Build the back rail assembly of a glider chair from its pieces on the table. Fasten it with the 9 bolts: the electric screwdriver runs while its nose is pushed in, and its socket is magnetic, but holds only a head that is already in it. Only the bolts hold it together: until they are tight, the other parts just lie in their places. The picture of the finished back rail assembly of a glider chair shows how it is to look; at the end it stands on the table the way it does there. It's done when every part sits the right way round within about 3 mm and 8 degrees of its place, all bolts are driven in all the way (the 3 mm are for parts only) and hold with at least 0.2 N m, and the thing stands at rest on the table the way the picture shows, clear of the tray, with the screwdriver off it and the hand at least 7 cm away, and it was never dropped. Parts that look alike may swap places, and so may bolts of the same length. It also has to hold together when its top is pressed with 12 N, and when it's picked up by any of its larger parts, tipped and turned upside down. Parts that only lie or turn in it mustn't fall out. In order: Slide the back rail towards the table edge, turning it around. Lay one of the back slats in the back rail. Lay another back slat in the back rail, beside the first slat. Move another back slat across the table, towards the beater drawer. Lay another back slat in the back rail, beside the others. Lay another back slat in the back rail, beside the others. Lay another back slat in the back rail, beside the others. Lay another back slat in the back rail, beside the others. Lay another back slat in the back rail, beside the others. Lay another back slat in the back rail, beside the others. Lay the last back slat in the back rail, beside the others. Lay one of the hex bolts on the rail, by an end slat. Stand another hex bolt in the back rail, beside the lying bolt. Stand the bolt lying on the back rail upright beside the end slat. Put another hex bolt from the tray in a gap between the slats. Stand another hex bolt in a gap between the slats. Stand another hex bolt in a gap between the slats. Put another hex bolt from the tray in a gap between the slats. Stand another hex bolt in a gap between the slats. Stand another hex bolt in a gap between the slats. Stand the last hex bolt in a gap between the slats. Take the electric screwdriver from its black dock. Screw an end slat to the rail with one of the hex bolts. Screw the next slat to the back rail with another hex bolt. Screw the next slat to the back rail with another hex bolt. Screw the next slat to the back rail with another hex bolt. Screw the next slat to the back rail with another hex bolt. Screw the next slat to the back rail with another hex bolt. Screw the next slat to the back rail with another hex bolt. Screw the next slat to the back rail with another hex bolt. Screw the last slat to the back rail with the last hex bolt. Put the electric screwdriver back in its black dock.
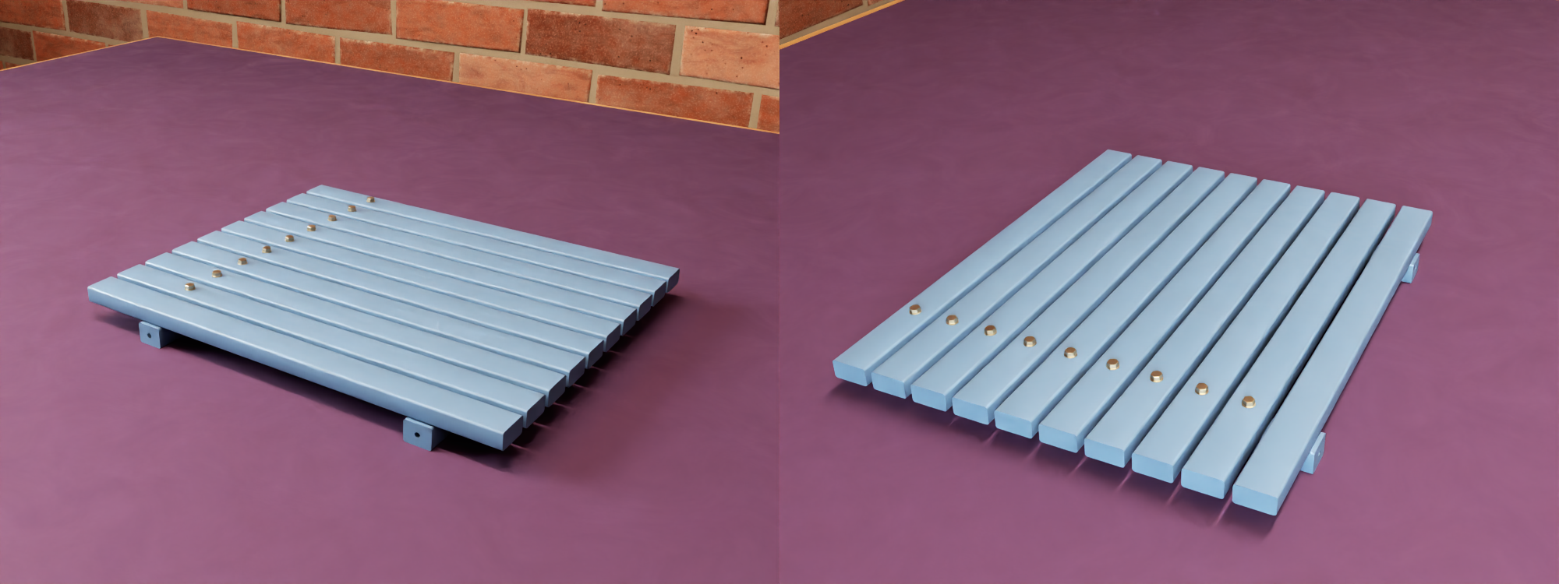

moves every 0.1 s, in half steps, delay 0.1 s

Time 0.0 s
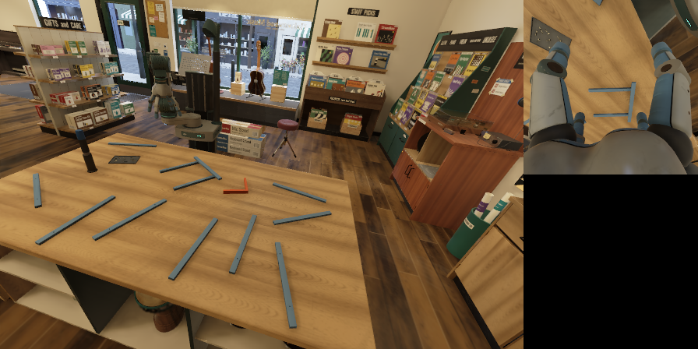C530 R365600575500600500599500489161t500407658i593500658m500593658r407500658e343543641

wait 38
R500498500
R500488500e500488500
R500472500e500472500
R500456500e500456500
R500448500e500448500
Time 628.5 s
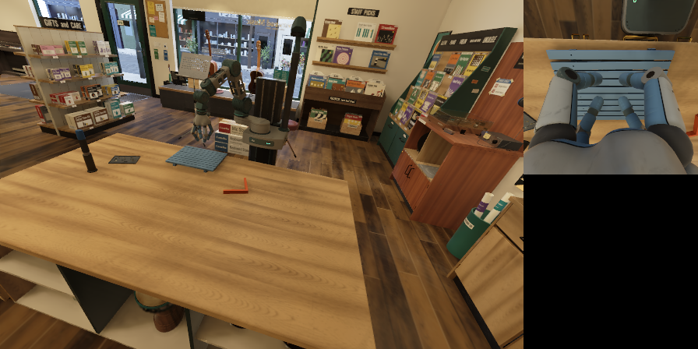C530 R417641587500600500553500415046t500468657i532500657m500532657r468500658e455537634

R543504475500486500500
R567504462500480502500
R584506456500476502500
R591508454502472500500
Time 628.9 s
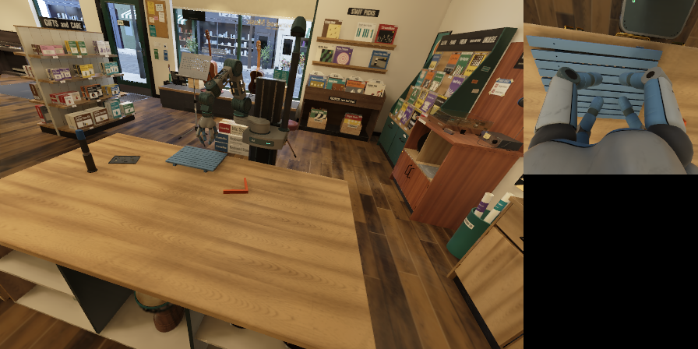C530 R430643579499600500565501424046t500468657i532500657m500532657r468500658e459536631

R593510451500470500500
R592512450500472500500
R588510450500472498500
R583510454500472498500
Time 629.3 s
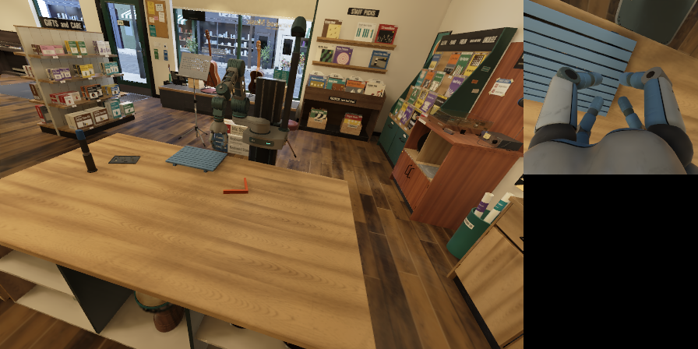C530 R448645570499600500578501437046t500468657i532500657m500532657r468500658e463535626

R569508464500478500500
R549504473500486500500e513508480
R527502485500492498500
R509500496500496498500
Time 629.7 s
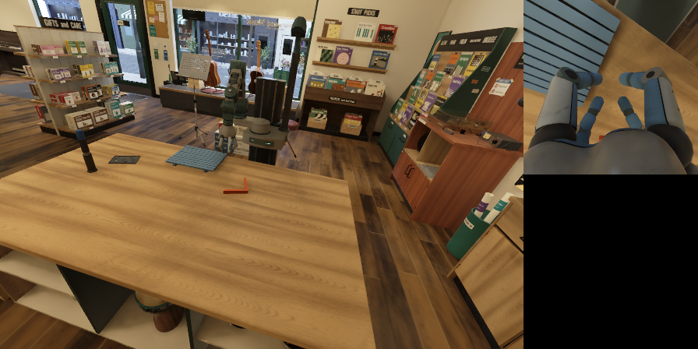C530 R461646563499600500586501449046t500468657i532500657m500532657r468500658e467536619

hold
hold
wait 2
B499500500
B492500500
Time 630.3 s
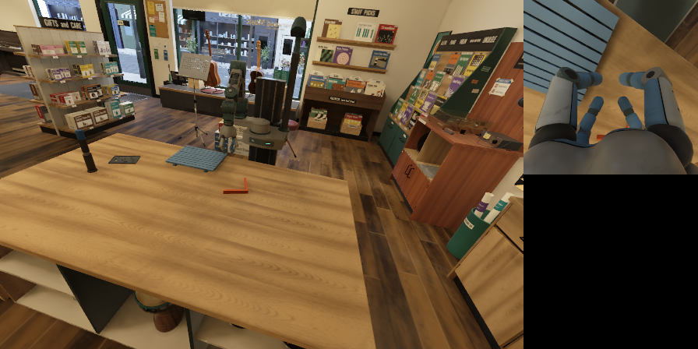C530 R461646562499600500587500450046t500468657i532500657m500532657r468500658e467536619

B481500500
B476500500
B482500500
R498502499 B493500498
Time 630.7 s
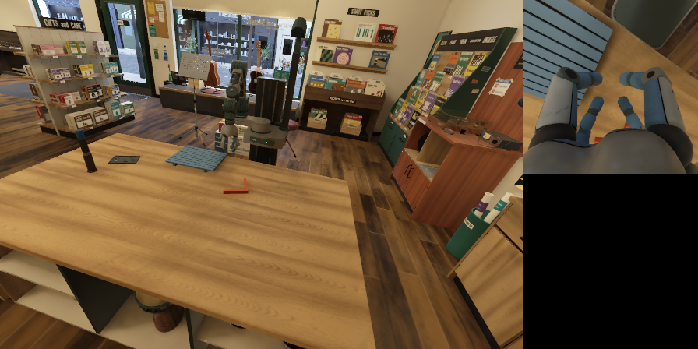C530 R463646571499600500587500450046t500468657i532500657m500532657r468500658e469536627

R496502499 B499500494
R491500504500502500500 B499500487
R486498510500506500500 B497500479
R483500513500506500500 B495500472
